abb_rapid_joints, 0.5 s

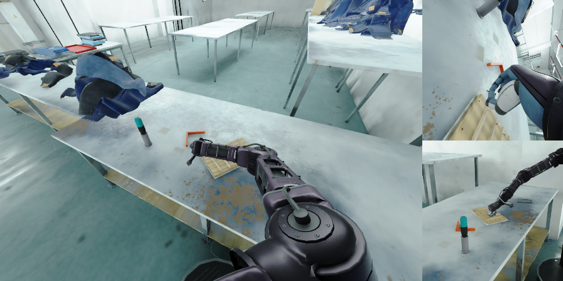R joints 48 40 -67 73 19 -53 40, 600 -288 70, 6 -36 -93, 100 5 4, 0, tips 15 33 90, 16 44 92, 5 36 60, -8 34 54, -18 33 48. Torso joints 729. Base. Head -34 44. Camera 119 -48 693, 59 -40 -70, -56 -83 0
MoveAbsJ [47.7,40.4,-67.1,73.0,18.6,-52.7,40.4], vmax, fine, tool0;
g_MoveTo 0.0;
Set_thumb [14.7,32.7,90.2];
Set_index [15.8,43.5,91.9];
Set_middle [5.3,36.0,59.9];
Set_ring [-8.1,33.6,53.8];
Set_little [-17.8,32.9,48.0];
Set_torso [728.6];
Set_base [0.0,0.0,0.0];
Set_head [-34.0,44.5];

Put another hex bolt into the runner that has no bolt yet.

MoveAbsJ [48.1,38.6,-72.5,70.3,3.0,-57.6,37.0], vmax, fine, tool0;
Set_thumb [14.8,33.9,89.3];
Set_index [15.8,42.3,90.8];
Set_middle [5.3,36.1,60.1];
Set_ring [-8.1,33.6,53.9];
Set_little [-17.8,32.9,49.0];
Set_base [0.1,0.2,0.0];
